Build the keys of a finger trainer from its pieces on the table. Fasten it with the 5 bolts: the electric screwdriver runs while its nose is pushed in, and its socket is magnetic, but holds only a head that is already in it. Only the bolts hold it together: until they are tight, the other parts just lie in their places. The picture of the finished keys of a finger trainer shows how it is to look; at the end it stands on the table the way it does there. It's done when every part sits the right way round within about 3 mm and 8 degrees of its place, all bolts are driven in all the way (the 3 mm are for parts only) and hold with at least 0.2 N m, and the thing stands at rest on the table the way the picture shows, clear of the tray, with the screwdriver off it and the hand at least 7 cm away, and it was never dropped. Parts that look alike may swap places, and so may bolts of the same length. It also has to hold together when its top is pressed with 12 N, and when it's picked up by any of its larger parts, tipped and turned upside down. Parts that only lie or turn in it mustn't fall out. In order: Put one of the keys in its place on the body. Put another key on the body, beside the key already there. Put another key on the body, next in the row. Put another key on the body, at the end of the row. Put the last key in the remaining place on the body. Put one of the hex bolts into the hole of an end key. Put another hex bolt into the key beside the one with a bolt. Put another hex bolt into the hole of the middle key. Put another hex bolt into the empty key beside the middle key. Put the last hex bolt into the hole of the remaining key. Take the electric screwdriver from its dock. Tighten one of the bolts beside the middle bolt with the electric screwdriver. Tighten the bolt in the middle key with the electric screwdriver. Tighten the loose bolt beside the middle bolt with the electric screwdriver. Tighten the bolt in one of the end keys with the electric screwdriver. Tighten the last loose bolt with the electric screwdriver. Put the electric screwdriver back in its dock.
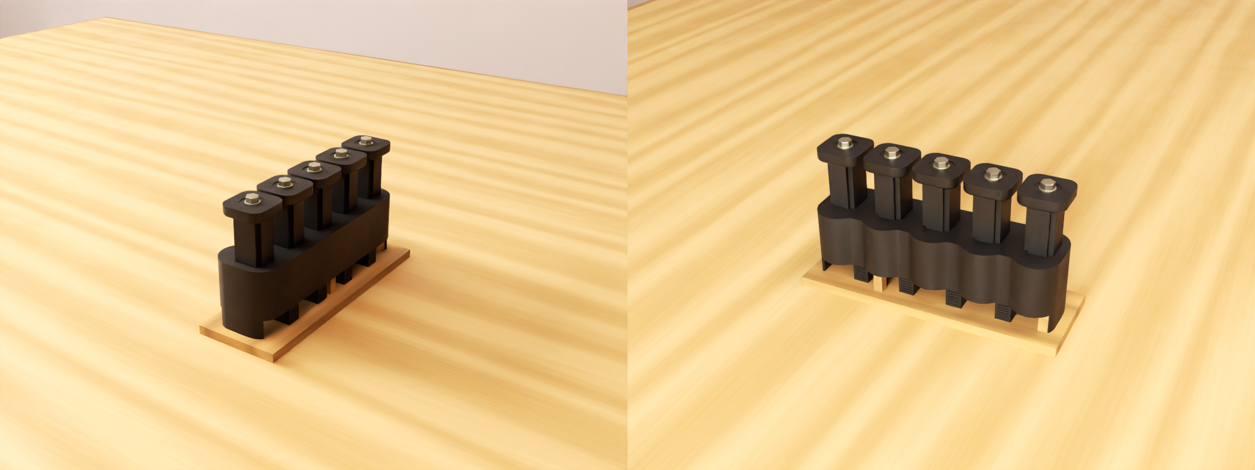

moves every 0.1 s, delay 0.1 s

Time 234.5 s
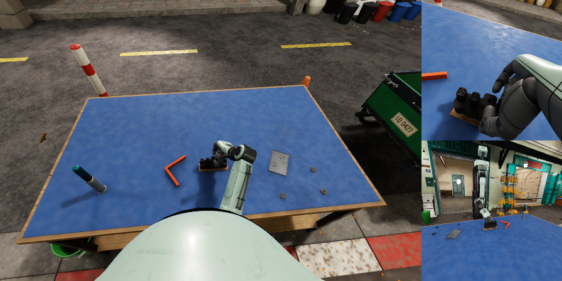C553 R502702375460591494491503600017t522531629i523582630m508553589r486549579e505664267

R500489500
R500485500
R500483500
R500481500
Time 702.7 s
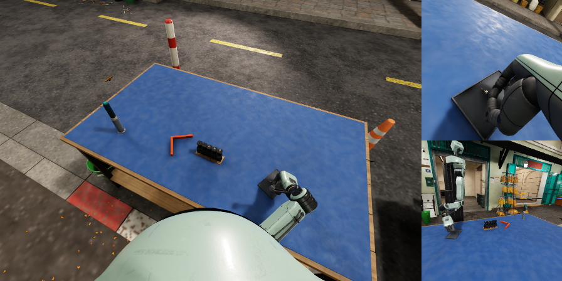C553 R577715342476596512543499590000t522548629i525563631m508554576r486552568e512665254

R500505500
R499504500
hold
R500501500
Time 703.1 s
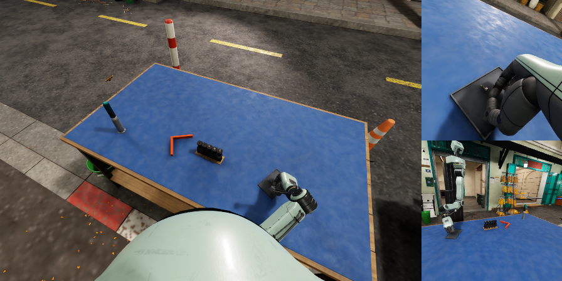C553 R577717342476596512543500590000t522548629i525563631m508554576r486552568e513665255

hold
hold
R500500500
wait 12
Ri501495497
Rt500502499i500498499
Rt500499500i500501500
hold
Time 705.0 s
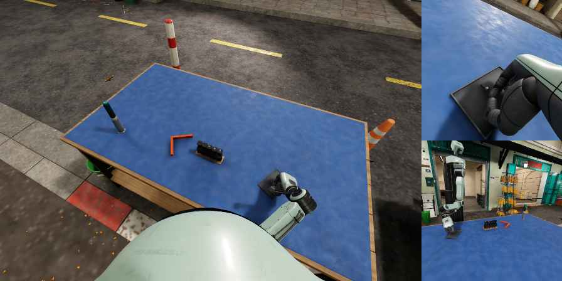C553 R577717342477597512543500590000t522548629i525564631m508554576r486552568e513665254

Rt500499500i500501500
Rt500498500i500501500
Rt500496500i499505500m500499505r500498504
Rt500493500i499508500m500499507r500499506
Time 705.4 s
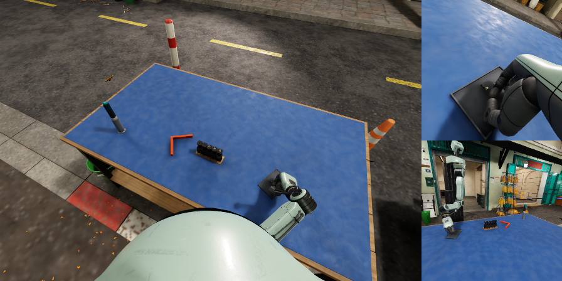C553 R577717342477597512543500590000t522546629i525565631m508554576r486552568e513665254

Rm500500507r500499506
Rm499500507r501499506
Rm499499506r501498505
Rm500500503r500498505
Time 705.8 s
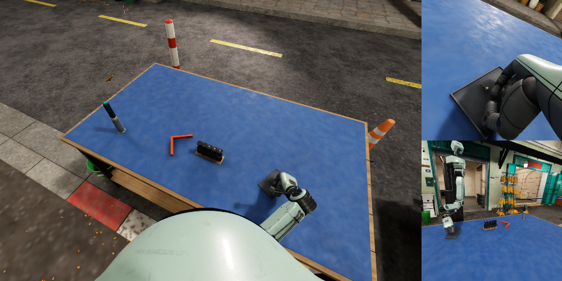C553 R577717342477597512543500590004t522540629i524573631m508553584r486550575e513665254

Rm500500502r500499503
Rm500500502
hold
R500499500
R500496500t500501500i500498499
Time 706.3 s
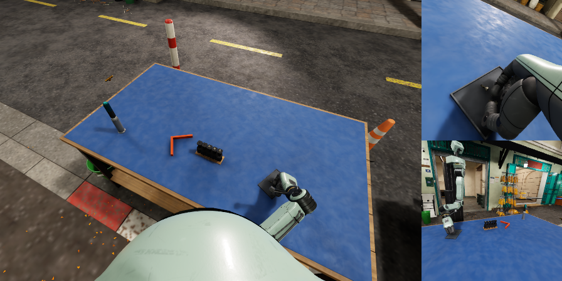C553 R577717342477597512543500590004t522539629i524573631m508552589r487548579e513665254

R501492498501500501500
R503489496501500503500t501504498i501495498m500500499r500500498
R505491493502500505500t501507497i501493497m500500496r500500496
R506494490503500507500t501509496i501492496
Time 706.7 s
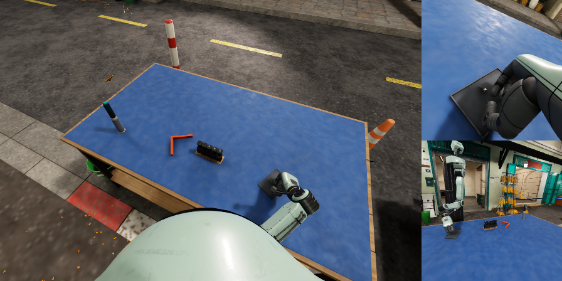C553 R578714341475596513544500590002t522541628i524571630m508552589r487549579e513665254

R506499491503500506500t500499502i499503502m500500502r500500502
R504503494502500504500i499506503m500500503
R502503497
R500501499m500500501
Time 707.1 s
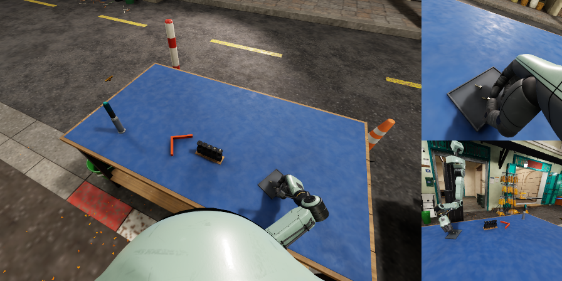C553 R580713338467593517544500590000t522544628i524569630m508552588r487548579e516665254

Rt500499500
hold
hold
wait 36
R500501502500499500500
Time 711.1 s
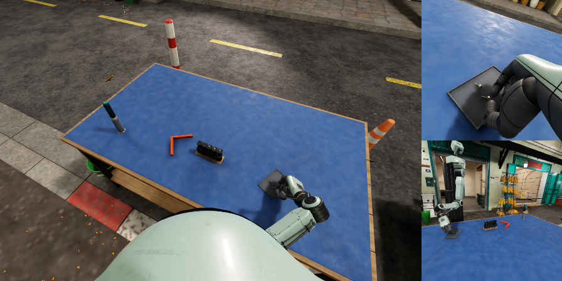C553 R580714338467593516544500590001t522542629i524571631m508552589r487549579e516665254

R499505506500497501500
R499507509500496501500
R499507508500497500500
R499505506500498500500
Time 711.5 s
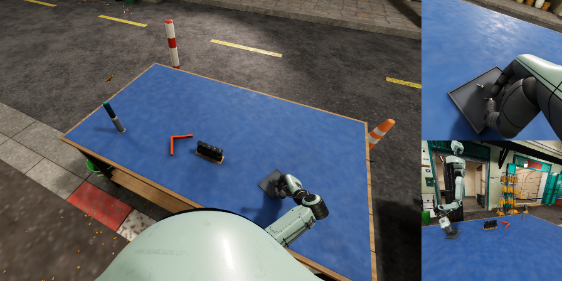C553 R579716340465592515540500592001t522542629i524571631m508552589r487549579e518664256

R499504502
R500502500
R500502500
hold
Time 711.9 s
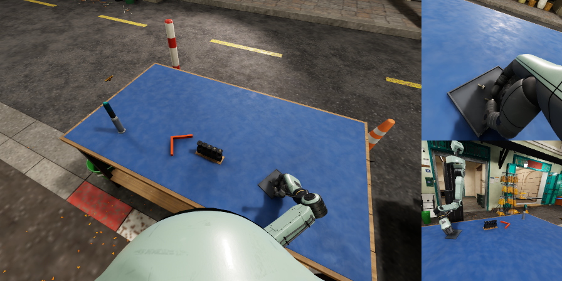C553 R579718341465592514538500592001t522542629i524571631m508552589r487549579e519664257

R500501500
hold
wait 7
R500499500
hold
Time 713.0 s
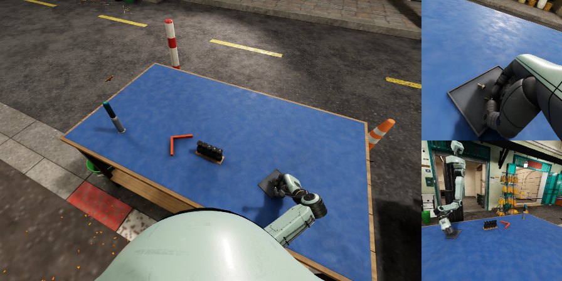C553 R579718341465592514538500592001t522542629i524571631m508552589r487549579e519664257

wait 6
Rt500503500i500497500
Rt500505500i501495500
Ri501495500
Rt500504500i501495500
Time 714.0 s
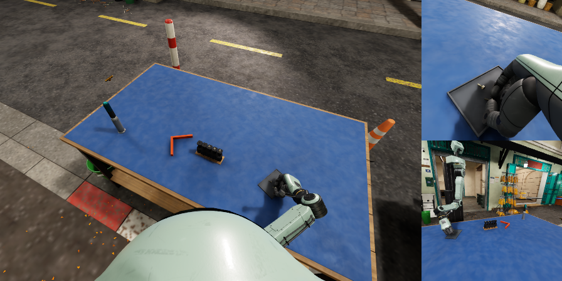C553 R579718341465592514538500592000t522544629i524569631m508552589r487549579e519664257

Rt500500499i500499499
R499500500m500500498r500500499
Rr500500498
Rm500500498
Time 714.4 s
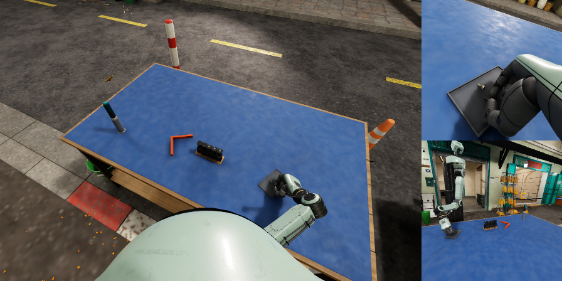C553 R579718341465592514538500592000t522545629i525567631m508552589r487549579e519664257

Rm500500498r500500498
Ri500499500
hold
hold
